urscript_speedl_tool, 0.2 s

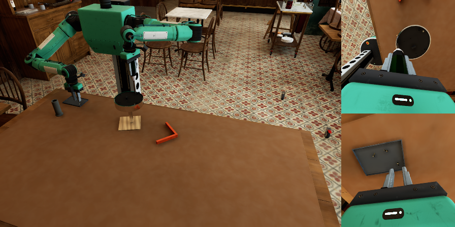R -633 815 1291, 0 100 0, 94 0 -33, 24. L -213 546 1154, 1 100 0, -52 1 -85, 33. Base. Camera 864, 0 59 81, 100 0 0

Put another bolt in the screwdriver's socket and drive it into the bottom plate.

speedl(in_tool([0.000, 0.000, 0.000, 0.00, 0.00, 0.00]), a=5) # right
rq_move(200) # right
speedl(in_tool([0.000, 0.000, 0.000, 0.00, 0.00, 0.00]), a=5) # left
rq_move(254) # left
set_base([0.000, 0.000, 0.00])
